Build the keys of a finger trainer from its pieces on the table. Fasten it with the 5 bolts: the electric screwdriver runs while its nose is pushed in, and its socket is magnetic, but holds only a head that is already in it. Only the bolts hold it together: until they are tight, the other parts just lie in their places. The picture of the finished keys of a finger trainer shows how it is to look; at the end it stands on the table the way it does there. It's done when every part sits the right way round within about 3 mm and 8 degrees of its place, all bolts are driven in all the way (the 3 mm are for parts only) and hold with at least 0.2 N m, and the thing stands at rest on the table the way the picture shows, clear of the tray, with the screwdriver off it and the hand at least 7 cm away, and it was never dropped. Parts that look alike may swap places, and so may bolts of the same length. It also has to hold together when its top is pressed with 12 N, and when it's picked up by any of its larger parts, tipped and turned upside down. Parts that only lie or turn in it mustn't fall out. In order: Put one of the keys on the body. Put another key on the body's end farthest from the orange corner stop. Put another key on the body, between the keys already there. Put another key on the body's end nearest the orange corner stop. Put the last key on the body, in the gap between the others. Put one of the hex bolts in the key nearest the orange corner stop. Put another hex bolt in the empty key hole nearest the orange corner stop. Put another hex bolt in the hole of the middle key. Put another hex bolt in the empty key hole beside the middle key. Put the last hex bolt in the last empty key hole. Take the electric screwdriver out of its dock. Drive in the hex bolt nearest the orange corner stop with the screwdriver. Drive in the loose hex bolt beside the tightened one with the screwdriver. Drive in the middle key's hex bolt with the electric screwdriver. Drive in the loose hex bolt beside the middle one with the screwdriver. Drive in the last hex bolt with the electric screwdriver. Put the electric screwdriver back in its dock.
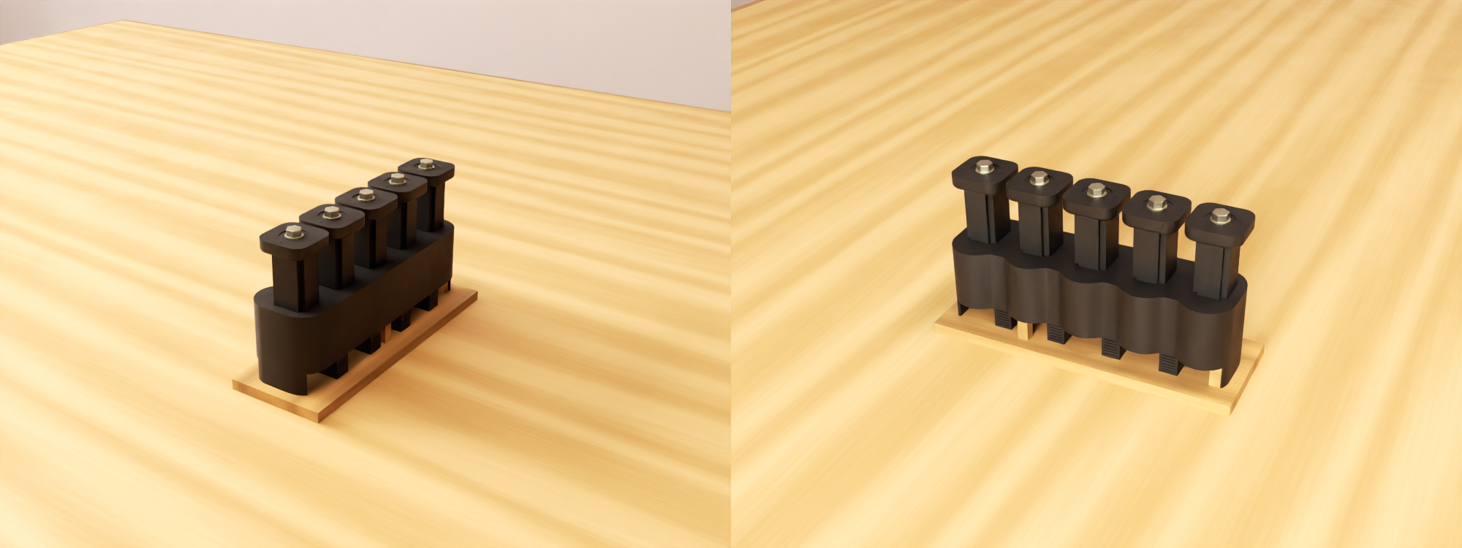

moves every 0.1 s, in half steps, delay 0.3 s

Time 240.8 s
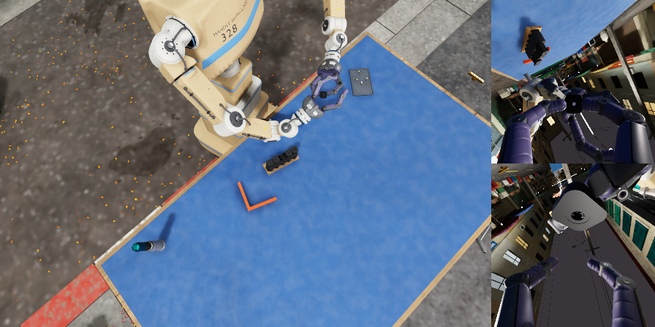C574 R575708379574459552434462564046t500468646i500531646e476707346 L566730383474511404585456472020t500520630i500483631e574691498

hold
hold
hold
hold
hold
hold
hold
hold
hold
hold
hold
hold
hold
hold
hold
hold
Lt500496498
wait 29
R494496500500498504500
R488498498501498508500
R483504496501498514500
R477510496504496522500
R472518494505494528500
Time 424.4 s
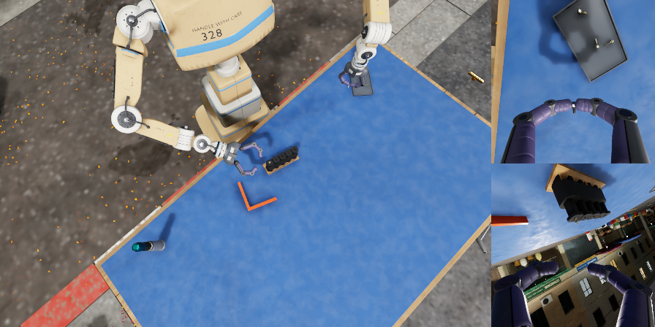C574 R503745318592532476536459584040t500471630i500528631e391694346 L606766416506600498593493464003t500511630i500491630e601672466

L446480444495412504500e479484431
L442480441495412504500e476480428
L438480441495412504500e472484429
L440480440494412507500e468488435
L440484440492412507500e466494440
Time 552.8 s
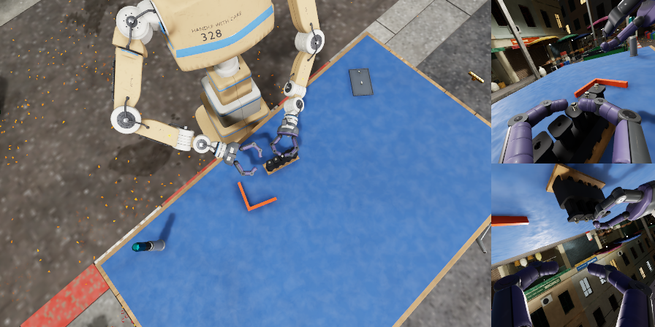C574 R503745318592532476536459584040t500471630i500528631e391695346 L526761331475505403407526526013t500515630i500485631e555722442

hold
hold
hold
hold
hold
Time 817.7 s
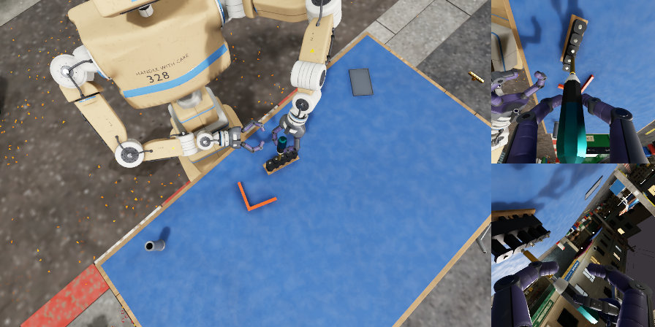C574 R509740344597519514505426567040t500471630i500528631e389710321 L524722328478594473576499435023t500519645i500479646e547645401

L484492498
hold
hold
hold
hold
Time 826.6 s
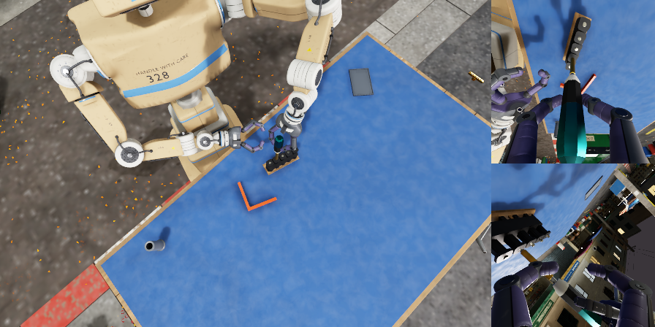C574 R509741344597519514505426567040t500471630i500528631e389710321 L521722329478594473576499435023t500519645i500479646e547644401

hold
hold
hold
hold
hold
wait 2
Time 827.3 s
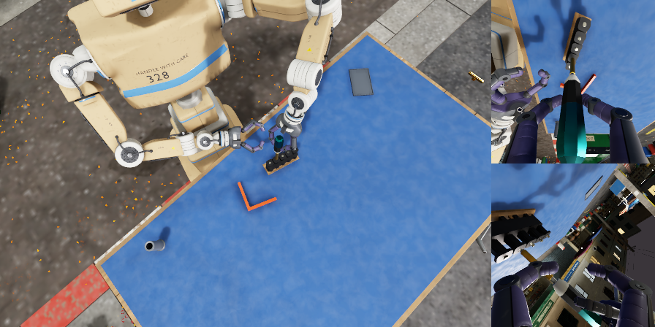C574 R509741344597519514505426567040t500471630i500528631e389710321 L521722329478594473576499435023t500519645i500479646e547644401

hold
hold
hold
hold
hold
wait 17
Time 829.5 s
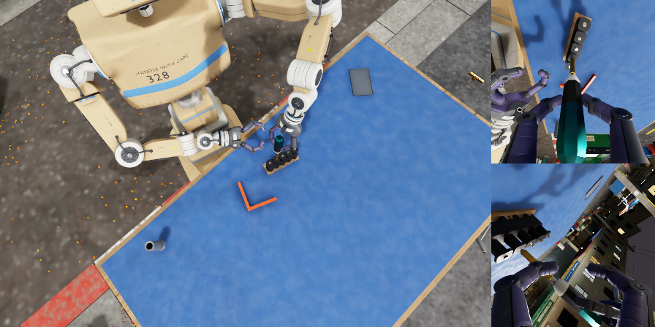C574 R509741344597519514505426567040t500471630i500528631e389710321 L521722329478594473576499435023t500519645i500479646e547644401

hold
hold
hold
hold
hold
hold
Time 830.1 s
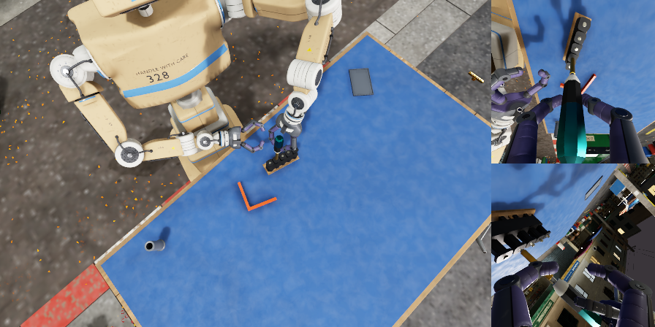C574 R509740344597519514505426567040t500471630i500528631e389710321 L521722329478594473576499435023t500519645i500479646e547644401

hold
hold
hold
hold
hold
hold
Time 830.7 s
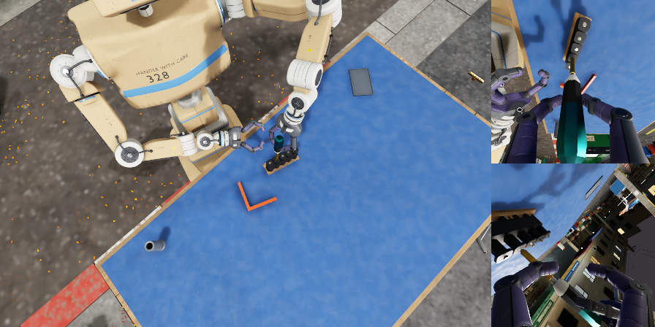C574 R509741344597519514505426567040t500471630i500528631e389710321 L521722329478594473576499435023t500519645i500479646e547644401

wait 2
L498496501
L498500501
L496504501
L496504501
L499504503
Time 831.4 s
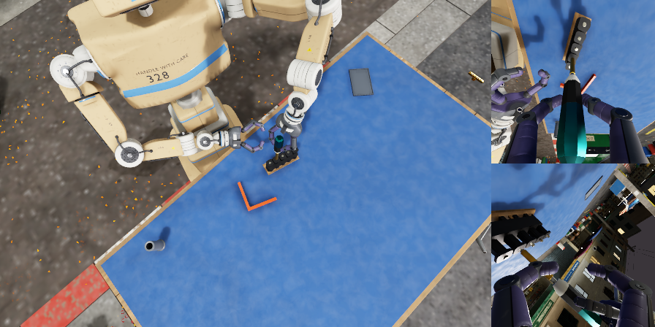C574 R509741344597519514505426567040t500471630i500528631e389710321 L521722329478594473576499435023t500519645i500479646e547644401

L499504503
hold
hold
hold
hold
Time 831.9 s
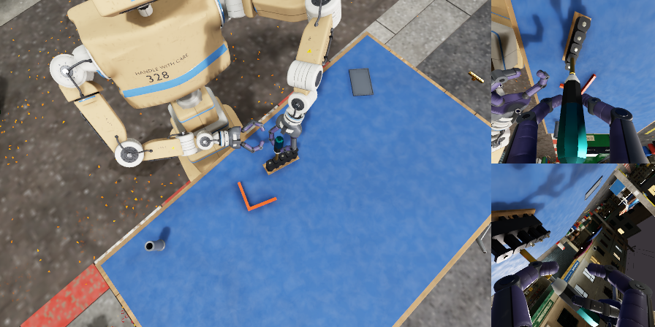C574 R509740344597519514505426567040t500471630i500528631e389710321 L521723329478594473576499435023t500519645i500479646e547645401

hold
hold
hold
hold
hold
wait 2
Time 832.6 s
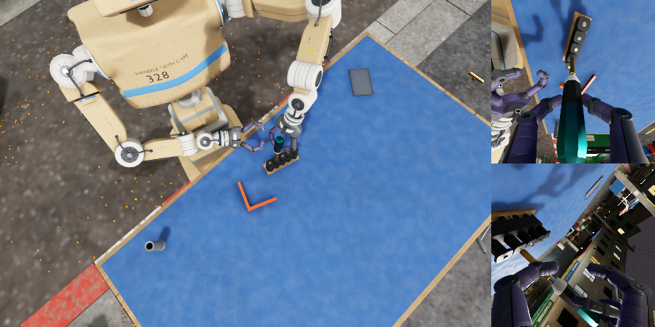C574 R509740344597519514505426567040t500471630i500528631e389710321 L521723329478594473576499435023t500519645i500479646e547645401

hold
hold
hold
hold
hold
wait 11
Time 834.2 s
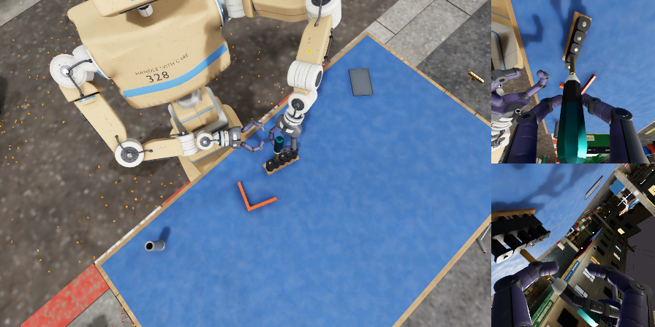C574 R509740344597519514505426567040t500471630i500528631e389710321 L521723329478594473576499435023t500519645i500479646e547645401

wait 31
L497504503
L499506503
L499508503
L497508503
L497508503
hold
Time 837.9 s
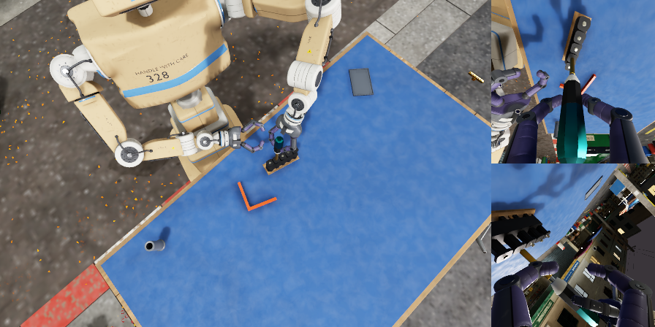C574 R509740344597519514505426567040t500471630i500528631e389710321 L521724329478594473576499435023t500519645i500479646e547645401

hold
hold
L497506503
hold
L497506503
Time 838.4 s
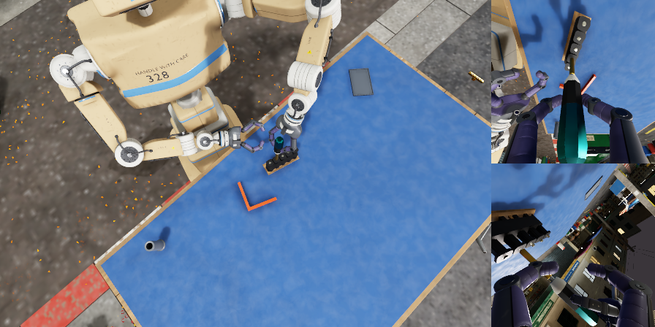C574 R509740344597519514505426567040t500471630i500528631e389710321 L521724329478594473576499435023t500518645i500479646e547645401

L497508503
hold
hold
hold
L497508503
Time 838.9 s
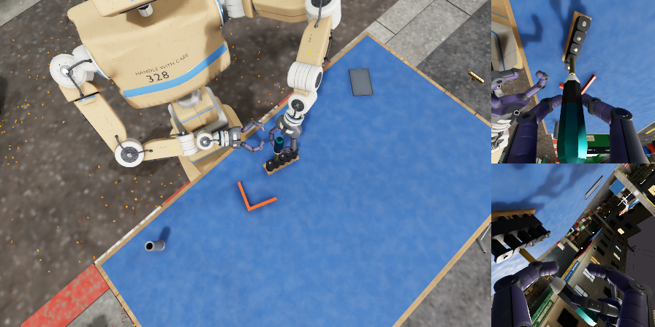C574 R509740344597519514505426567040t500471630i500528631e389710321 L521725329478594473576499435023t500518645i500479646e547646401

L497510503
L497512503
L497512503
L498514505
L498516505
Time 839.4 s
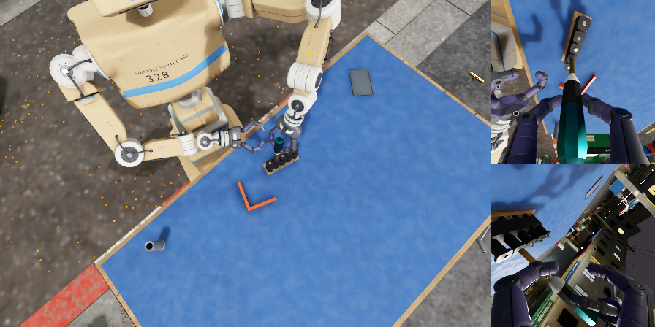C574 R509740344597519514505426567040t500471630i500528631e389710321 L521725329478594472576499435023t500518645i500479646e547646401

L498516505
L498518505
hold
hold
L498518507
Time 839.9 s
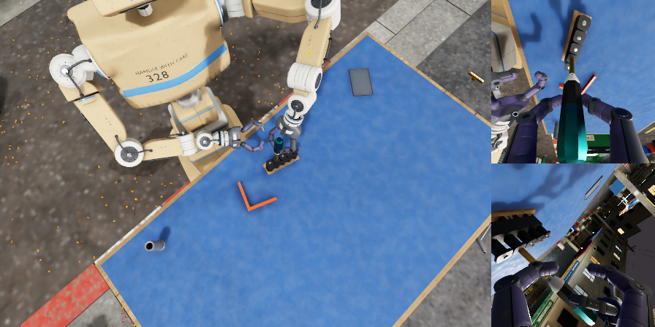C574 R509740344597519514505426567040t500471630i500528631e389710321 L521725329478593472576499435022t500518645i500479646e547646401

hold
hold
L498518505
L498518505
hold
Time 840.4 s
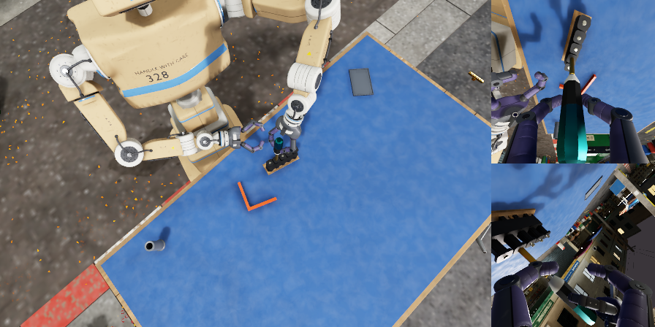C574 R509740344597519514505426567040t500471630i500528631e389710321 L521726329478593472576499435022t500518645i500479645e547647401

hold
hold
hold
hold
hold
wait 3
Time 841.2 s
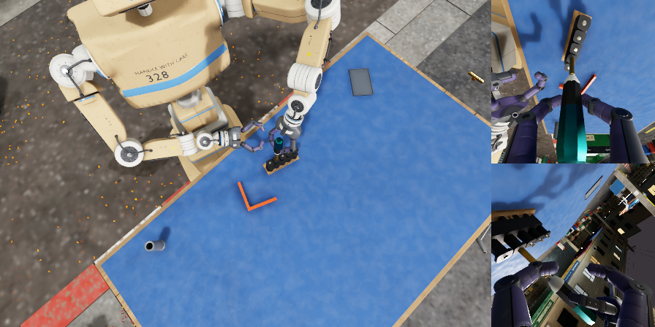C574 R509740344597519514505426567040t500471630i500528631e389710321 L521726329478593472576499435022t500518644i500479645e547647401

hold
hold
hold
hold
hold
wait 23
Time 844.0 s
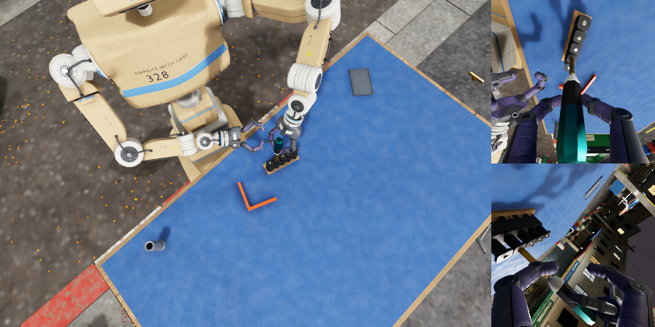C574 R509740344597519514505426567040t500471630i500528631e389710321 L521726329478593472576499435022t500518644i500479645e547647401

hold
hold
hold
hold
hold
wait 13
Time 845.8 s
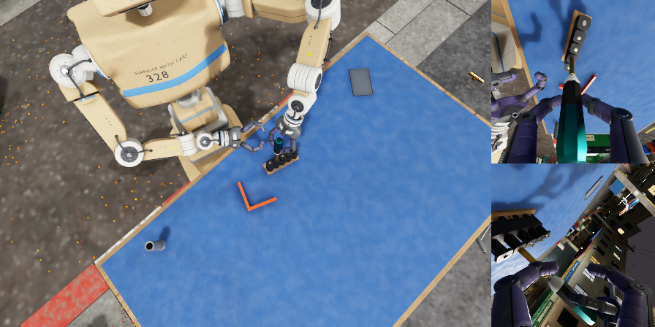C574 R509740344597519514505426567040t500471630i500528631e389710321 L521726329478593472576499435022t500518644i500479645e547647401

hold
hold
hold
hold
hold
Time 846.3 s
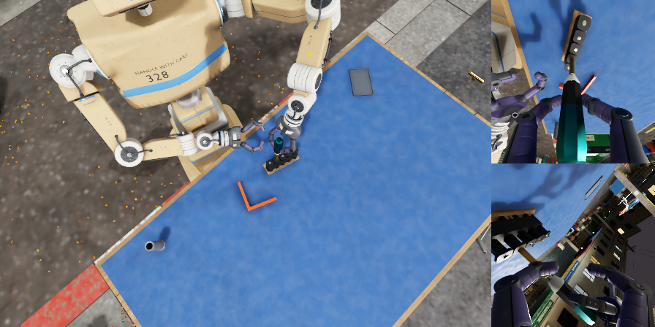C574 R509740344597519514505426567040t500471630i500528631e389710321 L521726329478593472576499435022t500518644i500479645e547647401

hold
hold
hold
hold
hold
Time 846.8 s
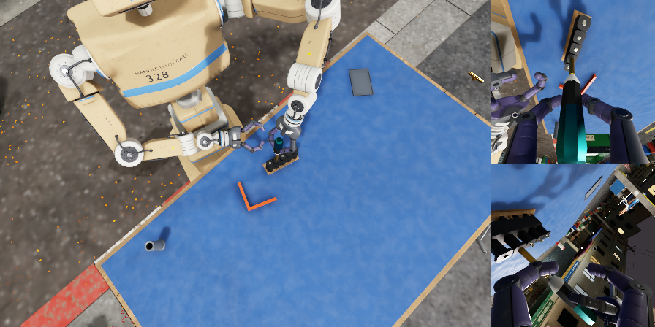C574 R509740344597519514505426567040t500471630i500528631e389710321 L521726329478593472576499435022t500518644i500479645e547647401

hold
hold
hold
L500516506503500501500
L508514510500500506500
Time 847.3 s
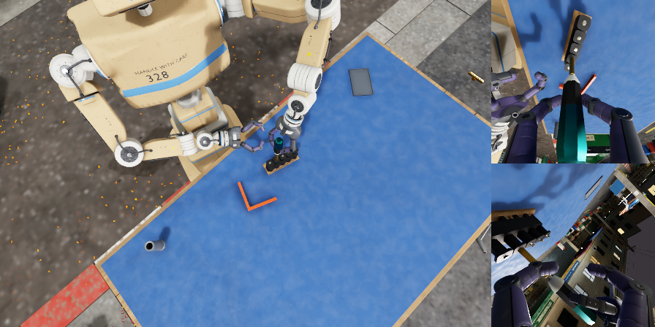C574 R509740344597519514505426567040t500471630i500528631e389710321 L521726329478593472576499435022t500518644i500479645e547647401

L516514513498500512500
L525514520494500517500
L533516523490500523500
L538518526487500527500
L542520529488498529500i500538481
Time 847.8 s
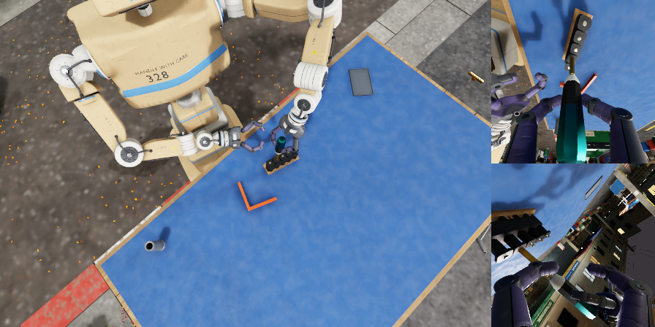C574 R509740344597519514505426567040t500471630i500528631e389710321 L523726330471591470576503435022t500518644i500479645e549648403

L542522529488498529500
L536518525490500523500
L525510520493500514500
L514498514496500506500
L500484506500500500500
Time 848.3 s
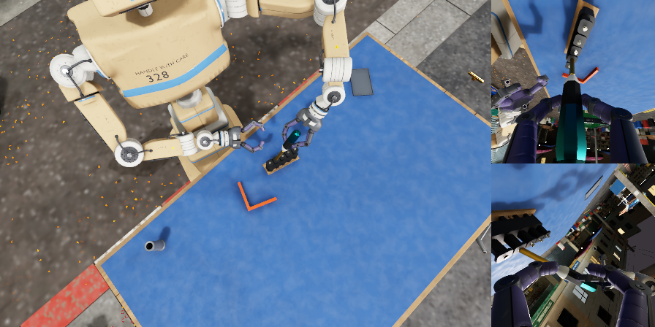C574 R509740344597519514505426567040t500471630i500528631e389710321 L533728335450577459574514434023t500518645i500479646e556657417

L493472498504500494500
L482464492507500486500
L471466488513500478500
L465472484516500470500
L464476480517500467500
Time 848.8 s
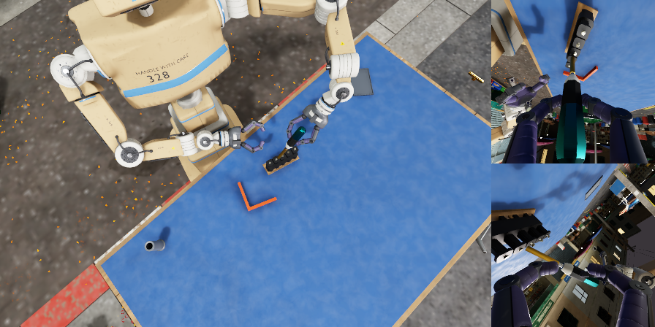C574 R509740344597519514505426567040t500471630i500528631e388710321 L536725336449576459574514434023t500518645i500479646e556658420

L463478478518500469500e465450434
L467484483514500475500
L479490491509500484500
L491496499503500492500
L496496501
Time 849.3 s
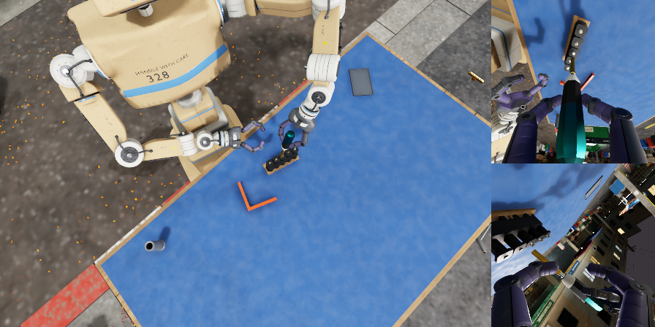C574 R509740344597519514505426567040t500471630i500528631e388710321 L528720331471591471576504435023t500518645i500479646e551646408

hold
hold
hold
hold
hold
hold
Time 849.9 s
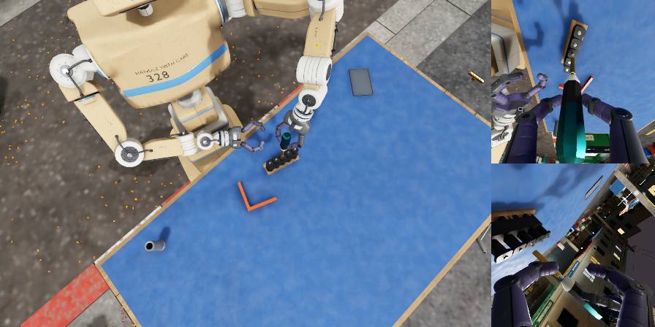C574 R509740344597519514505426567040t500471630i500528631e389710321 L527720331476594474576501435023t500518645i500479646e548643404

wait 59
L498496501
L509500501
L517502500
L520502501
L516504502
L507506502
L499508503
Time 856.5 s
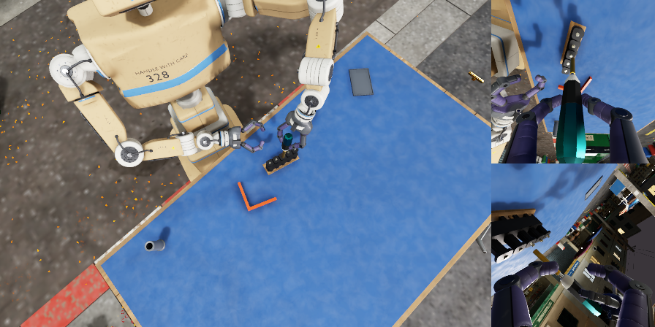C574 R509741344597519514505426567040t500471630i500528631e389710321 L529720330476593474576501435023t500518645i500479646e548644404

L494506502
L494502502
L493498503
L491496506
L491496506
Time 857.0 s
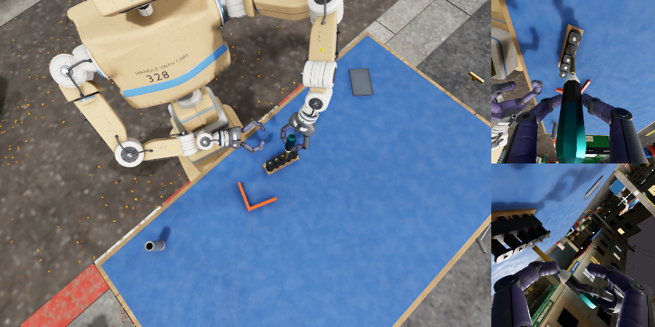C574 R509741344597519514505426567040t500471630i500528631e389710321 L531723330476594474576501435023t500518645i500479646e548645404

L491496506
hold
hold
L498492501
L498490501
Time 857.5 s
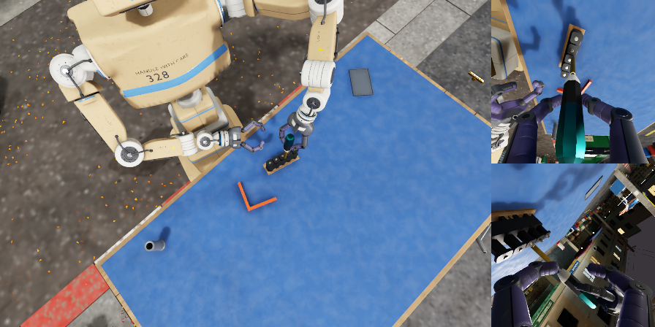C574 R509741344597519514505426567040t500471630i500528631e389710321 L530724331476594474576501435023t500518645i500479646e549646404

L498484501
L496480501
L490480502
L481482501
L478486500
